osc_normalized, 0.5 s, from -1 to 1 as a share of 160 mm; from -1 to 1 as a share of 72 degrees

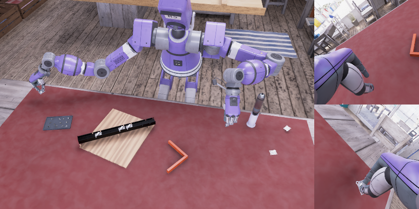R 332 -783 73, 0 0 -100, 32 -95 0, 0, tips 15 36 124, 16 54 126, 6 45 64, -10 42 57. L 468 294 174, 0 0 -100, -98 -18 0, 9, tips 15 -30 125, 15 -64 126, 7 -44 74, -10 -40 66. Base. Camera 1326 144 1082, -70 -15 -70, -20 98 -1

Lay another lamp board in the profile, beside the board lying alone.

[0.315, 0.523, 0.136, 0.004, -0.004, -0.108, 1.00, 0.000, 0.000, 0.000, 0.000, 0.000, 0.000, 0.000, 0.000, 0.000, 0.000, 0.000, 0.000, 0.000, 0.000, 0.000, 0.000, 0.000, 0.000, 0.82, 0.000, 0.000, 0.000, 0.000, 0.000, 0.000, 0.000, 0.000, 0.000, 0.000, 0.000, 0.000, 0.000, 0.000, 0.000]
